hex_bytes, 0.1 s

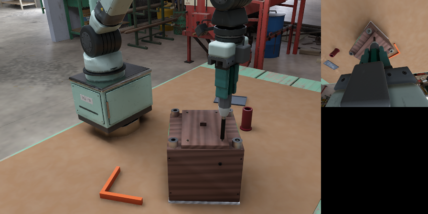R 145 290 656, 0 100 0, -67 0 -74, 29. Camera 634, -2 45 89, 100 4 0

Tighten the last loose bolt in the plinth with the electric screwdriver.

800800800800800800FFB
